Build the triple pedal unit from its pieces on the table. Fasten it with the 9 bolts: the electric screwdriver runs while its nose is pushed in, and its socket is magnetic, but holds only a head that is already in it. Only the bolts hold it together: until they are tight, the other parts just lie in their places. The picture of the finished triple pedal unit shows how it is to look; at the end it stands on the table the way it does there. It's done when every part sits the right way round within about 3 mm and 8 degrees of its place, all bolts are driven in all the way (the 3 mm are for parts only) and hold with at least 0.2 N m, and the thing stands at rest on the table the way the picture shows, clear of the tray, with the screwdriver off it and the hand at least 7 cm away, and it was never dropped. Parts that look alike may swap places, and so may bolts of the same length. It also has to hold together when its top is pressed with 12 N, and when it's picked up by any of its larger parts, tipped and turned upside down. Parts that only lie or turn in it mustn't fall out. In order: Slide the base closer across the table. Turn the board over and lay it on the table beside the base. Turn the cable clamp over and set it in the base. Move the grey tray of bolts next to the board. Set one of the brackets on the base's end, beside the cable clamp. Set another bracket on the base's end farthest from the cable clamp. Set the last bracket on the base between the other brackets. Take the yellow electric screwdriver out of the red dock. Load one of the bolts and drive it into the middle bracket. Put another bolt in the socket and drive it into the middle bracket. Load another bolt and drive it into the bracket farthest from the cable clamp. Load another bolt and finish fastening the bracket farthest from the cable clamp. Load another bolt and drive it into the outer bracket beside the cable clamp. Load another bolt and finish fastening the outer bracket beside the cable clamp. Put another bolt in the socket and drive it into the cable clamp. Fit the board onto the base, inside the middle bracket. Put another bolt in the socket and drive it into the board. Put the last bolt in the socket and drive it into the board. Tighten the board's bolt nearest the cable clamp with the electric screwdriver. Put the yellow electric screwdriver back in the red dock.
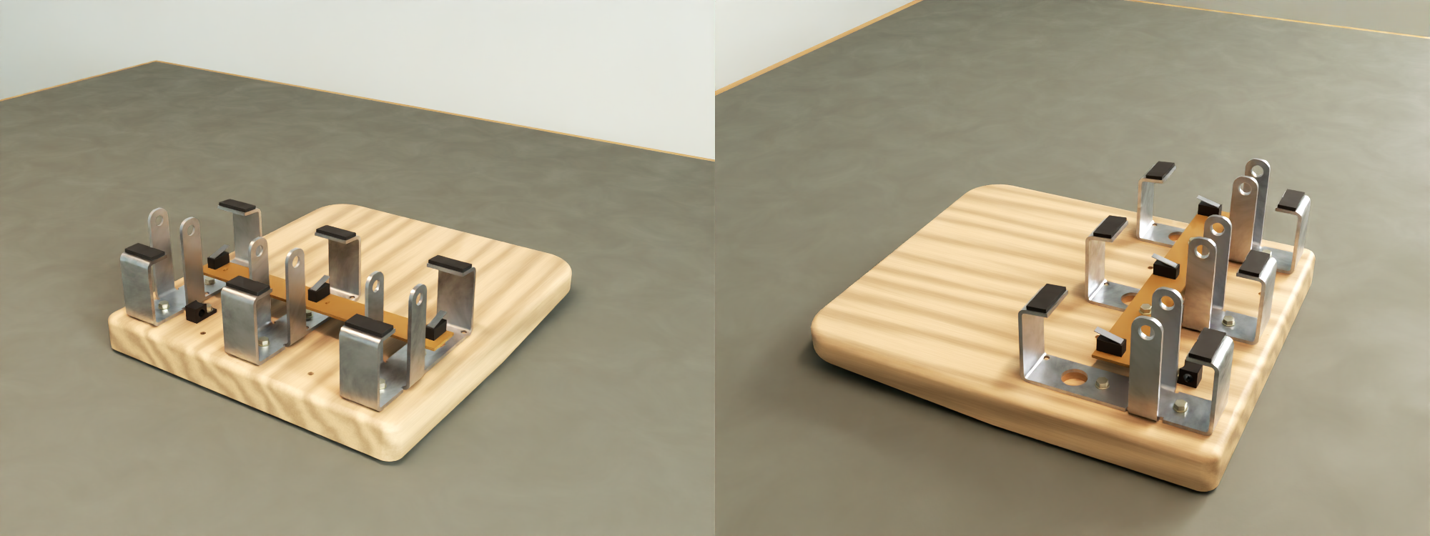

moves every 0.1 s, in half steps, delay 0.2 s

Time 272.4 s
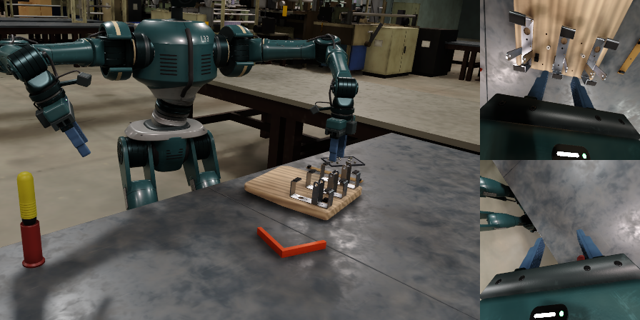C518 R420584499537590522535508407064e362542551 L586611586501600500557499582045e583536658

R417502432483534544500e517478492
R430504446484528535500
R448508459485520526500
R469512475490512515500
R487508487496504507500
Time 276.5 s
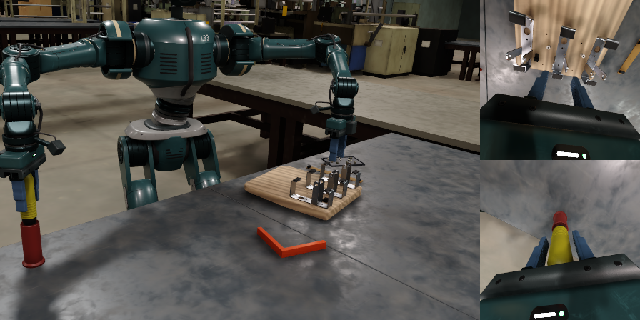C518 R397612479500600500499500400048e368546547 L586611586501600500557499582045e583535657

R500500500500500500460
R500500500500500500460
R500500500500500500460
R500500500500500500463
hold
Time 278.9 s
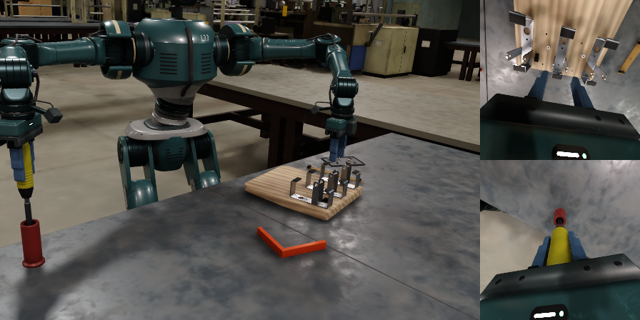C518 R397593479500600500499500400033e367540548 L586611586501600500557499582045e583535657

R502462501
R502484501
hold
hold
R500496500
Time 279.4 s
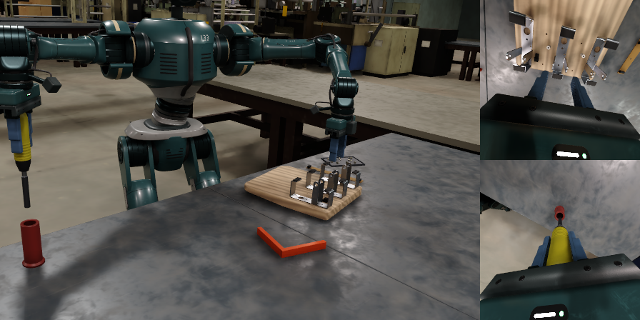C518 R397580479500600499499499400033e368536547 L586611586501600500557499582045e583535657

hold
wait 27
B500501501
B499504505
R502498501 B498510513
B497518521
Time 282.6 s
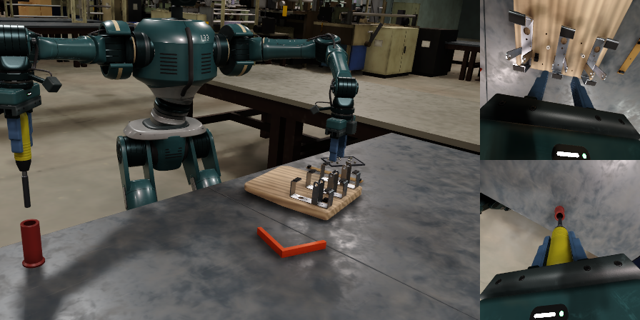C518 R397580479500600499499499400033e368536547 L586610586501600500557499582045e583535658

B496525528
B495529534
B495532538
B494533540
B494533539
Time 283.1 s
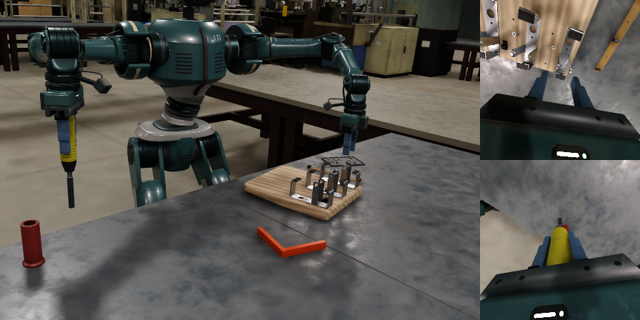C518 R420580482500600499508500400033e385536547 L600611604501600500550499587045e590535675

B494531537
B495527533
B496522527
B498516519
B499509510
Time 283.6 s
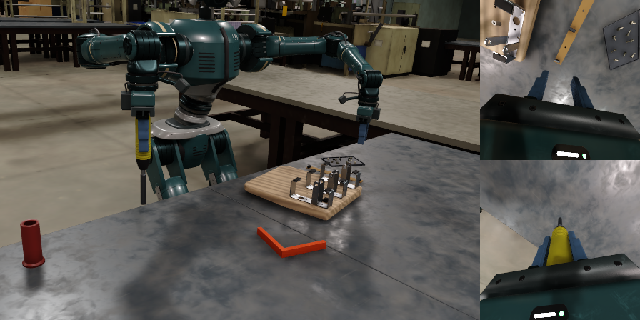C518 R461580492499600499523499403033e414536551 L619611639501600500536500593045e599535706

B500504505
B501505507
B501512515
B502521525
B503527532
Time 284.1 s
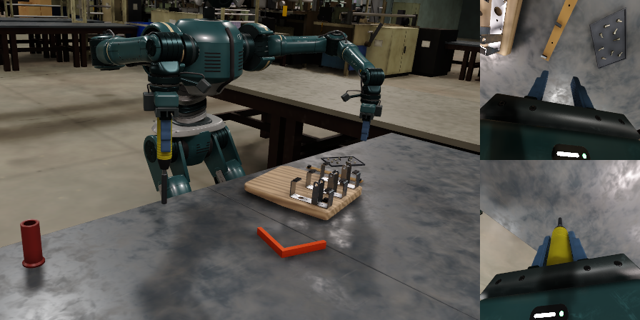C518 R471580494500600500526500404033e423536552 L623610648501600500533499595045e601535716

B503531537
B503533540
B503534541
B503532539
B502529535
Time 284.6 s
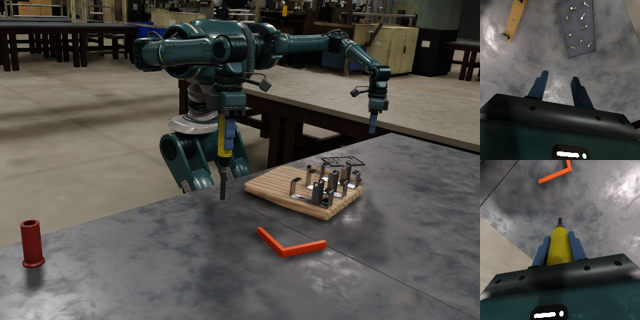C518 R507580506500600499539500408033e449536556 L638610678501600500520499598045e606535740

B502525530
B502519524
B501512515
B500505506
hold
